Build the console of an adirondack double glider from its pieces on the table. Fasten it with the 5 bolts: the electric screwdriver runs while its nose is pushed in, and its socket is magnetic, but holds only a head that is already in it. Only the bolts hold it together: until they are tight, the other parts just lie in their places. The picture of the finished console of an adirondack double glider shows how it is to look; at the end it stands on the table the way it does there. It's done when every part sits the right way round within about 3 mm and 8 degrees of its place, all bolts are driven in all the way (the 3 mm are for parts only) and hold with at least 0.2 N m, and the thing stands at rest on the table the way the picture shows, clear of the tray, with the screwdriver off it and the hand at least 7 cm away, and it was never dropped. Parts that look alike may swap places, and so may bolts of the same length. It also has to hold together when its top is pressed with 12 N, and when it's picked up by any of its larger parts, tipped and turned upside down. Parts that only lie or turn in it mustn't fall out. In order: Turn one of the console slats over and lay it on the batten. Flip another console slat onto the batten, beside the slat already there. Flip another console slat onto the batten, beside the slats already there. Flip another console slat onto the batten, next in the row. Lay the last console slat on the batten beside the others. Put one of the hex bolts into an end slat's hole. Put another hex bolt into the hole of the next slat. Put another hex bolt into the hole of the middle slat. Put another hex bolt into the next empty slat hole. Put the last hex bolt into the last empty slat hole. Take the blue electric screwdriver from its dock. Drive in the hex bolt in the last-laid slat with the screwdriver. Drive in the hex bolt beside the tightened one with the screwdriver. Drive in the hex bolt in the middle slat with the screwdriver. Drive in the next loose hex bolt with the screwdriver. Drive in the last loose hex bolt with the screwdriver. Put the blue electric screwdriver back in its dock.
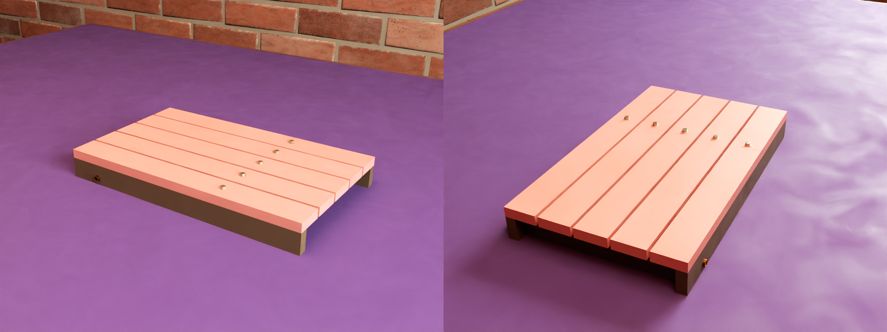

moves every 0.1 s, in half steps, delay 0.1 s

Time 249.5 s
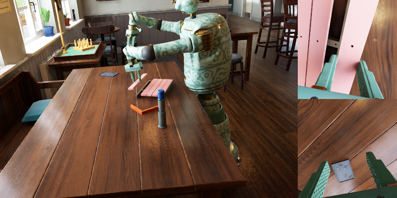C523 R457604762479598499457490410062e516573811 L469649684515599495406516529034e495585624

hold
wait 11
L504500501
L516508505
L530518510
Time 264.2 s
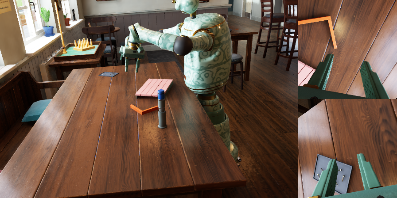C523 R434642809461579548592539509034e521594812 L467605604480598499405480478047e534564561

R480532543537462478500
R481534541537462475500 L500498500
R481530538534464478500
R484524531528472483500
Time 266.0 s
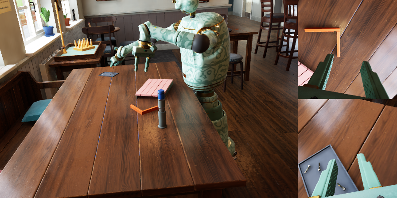C523 R407653810448567553571500570034e499598810 L483604598479598495410479461047e558564569

B498481530
hold
hold
hold
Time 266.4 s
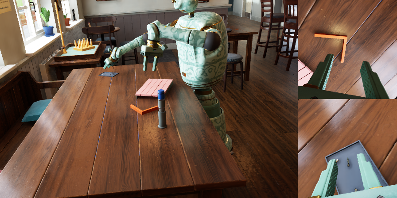C523 R397653801443567548564499577034e489598810 L493604598480598493414479453047e570564575

hold
hold
hold
hold
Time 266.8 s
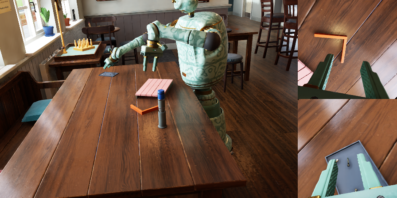C523 R397653802443567548564499576034e489598810 L492604598480598493414479453047e569564575

hold
hold
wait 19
R500500500500500500494
R496512502500502500500
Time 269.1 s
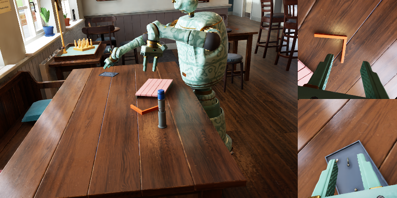C523 R397653801443567548564499576034e489598810 L492604597480598493414479453047e569564575

R491530506500504500496
R488540509500504500500
R487540508500504500500
R490534507
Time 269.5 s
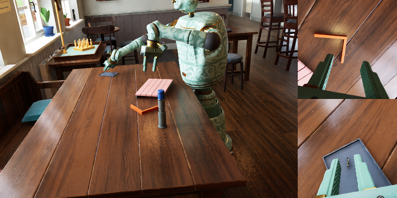C523 R395658802445567549566499575024e487600807 L492604597480598493414479453047e569564575

R494526505
R496514502
hold
hold
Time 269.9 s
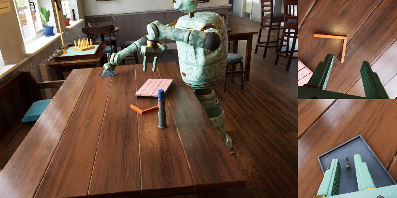C523 R393664803445567550567499574024e486603803 L492604597480598493414479453047e569564575

hold
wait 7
R502500501500500500494
R500500500500502500500
R499502502500506500492
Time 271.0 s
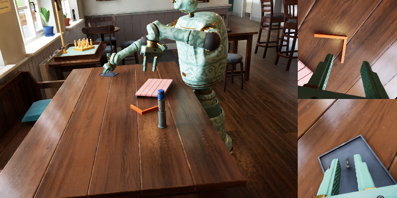C523 R393664803445567550567499574022e486603803 L492604597480598493414479453047e569564575

R497502500
R498504499499504502500
hold
R502502501
